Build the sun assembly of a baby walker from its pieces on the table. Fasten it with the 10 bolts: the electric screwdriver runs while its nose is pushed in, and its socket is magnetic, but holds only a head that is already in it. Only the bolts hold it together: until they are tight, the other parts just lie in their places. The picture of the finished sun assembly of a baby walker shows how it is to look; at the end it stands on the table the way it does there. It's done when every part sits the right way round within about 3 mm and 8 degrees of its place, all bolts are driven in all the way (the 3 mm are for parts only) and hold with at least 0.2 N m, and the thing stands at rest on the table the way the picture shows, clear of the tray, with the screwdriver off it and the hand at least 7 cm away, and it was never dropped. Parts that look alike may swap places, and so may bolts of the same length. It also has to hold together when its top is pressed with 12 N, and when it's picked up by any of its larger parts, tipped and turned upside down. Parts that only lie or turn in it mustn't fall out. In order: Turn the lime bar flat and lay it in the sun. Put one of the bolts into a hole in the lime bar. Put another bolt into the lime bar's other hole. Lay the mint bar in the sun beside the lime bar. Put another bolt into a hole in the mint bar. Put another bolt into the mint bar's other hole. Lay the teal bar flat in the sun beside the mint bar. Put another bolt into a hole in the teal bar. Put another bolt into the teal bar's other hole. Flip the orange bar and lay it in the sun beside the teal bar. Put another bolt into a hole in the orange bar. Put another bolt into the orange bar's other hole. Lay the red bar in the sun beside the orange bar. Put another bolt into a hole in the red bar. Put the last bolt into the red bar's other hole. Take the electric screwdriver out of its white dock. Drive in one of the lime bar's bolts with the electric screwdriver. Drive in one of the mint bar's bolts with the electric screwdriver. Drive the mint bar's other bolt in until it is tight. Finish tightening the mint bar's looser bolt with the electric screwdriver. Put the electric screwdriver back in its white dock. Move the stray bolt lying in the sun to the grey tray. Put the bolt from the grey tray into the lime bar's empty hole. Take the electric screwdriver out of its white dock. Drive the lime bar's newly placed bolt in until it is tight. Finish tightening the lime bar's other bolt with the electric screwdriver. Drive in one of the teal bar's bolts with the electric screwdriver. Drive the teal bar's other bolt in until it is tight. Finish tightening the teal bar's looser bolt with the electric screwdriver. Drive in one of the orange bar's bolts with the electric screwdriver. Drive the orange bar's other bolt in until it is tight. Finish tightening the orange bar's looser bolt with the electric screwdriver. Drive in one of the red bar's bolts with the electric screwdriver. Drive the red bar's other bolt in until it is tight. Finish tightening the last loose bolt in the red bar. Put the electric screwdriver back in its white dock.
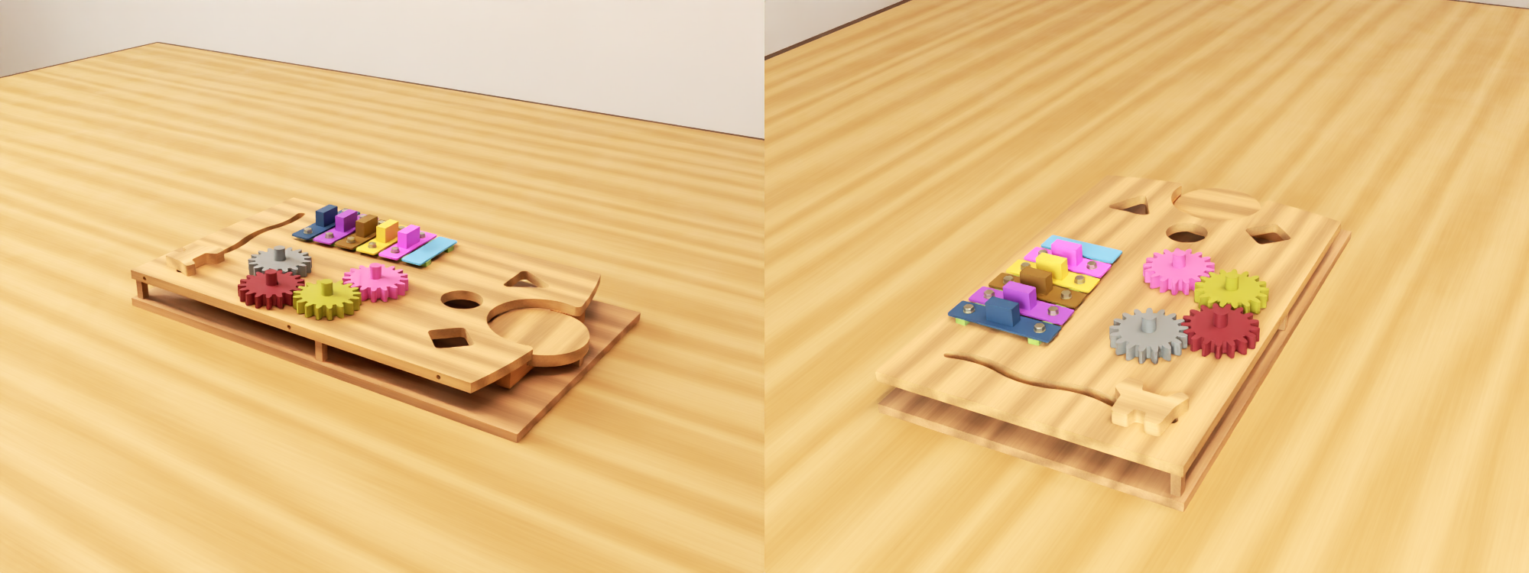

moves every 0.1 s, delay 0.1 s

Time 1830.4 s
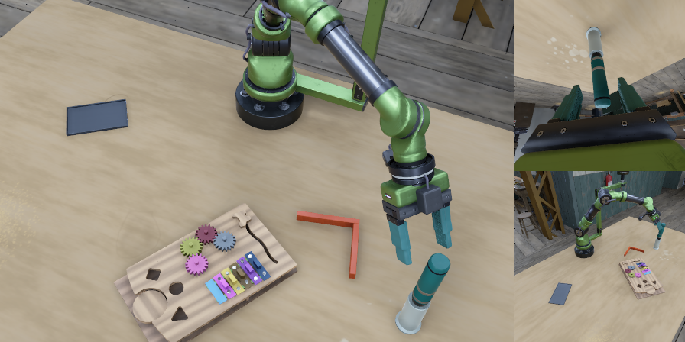C550 R565693367522583448592500539066e510628460

R505517490
R506523486
R506523486
R505518489
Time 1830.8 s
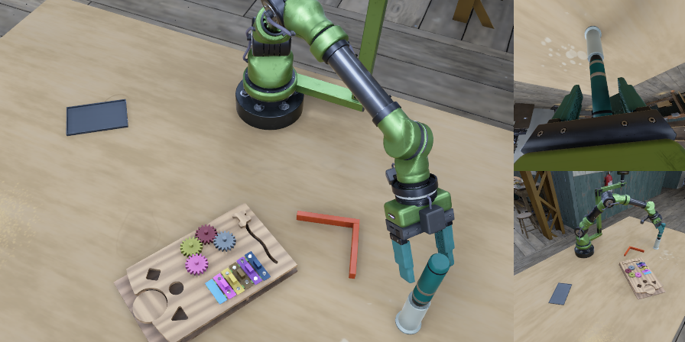C550 R568701362522583449592500539066e512632455

R503512493
R501507495
hold
R501501499
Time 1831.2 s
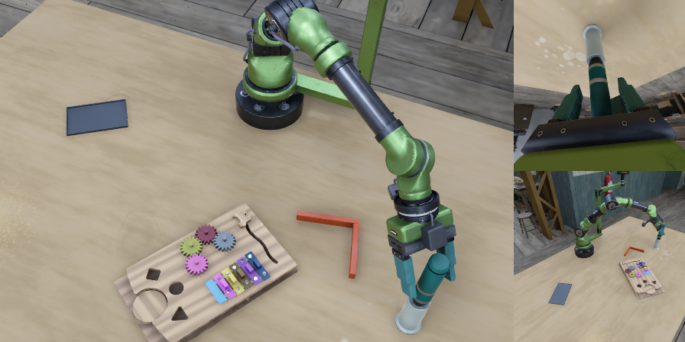C550 R569706359522583449592500539066e514636451

R500500500500500500460
R500500500500501500460
R500500500500500500460
hold
